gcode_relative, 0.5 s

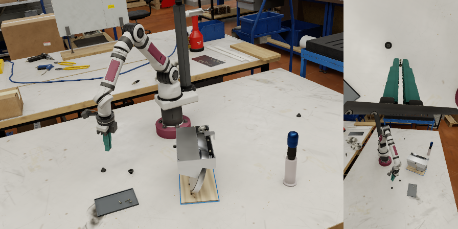R 167 -343 108, -25 -5 -97, -74 65 16, 6. Camera 1382 -471 818, -85 29 -45, 37 92 -10

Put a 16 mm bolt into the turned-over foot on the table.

G91 G1 X27.4 Y34.4 Z-13.7 A13.4 B-14.6 C-4.5 S0.0
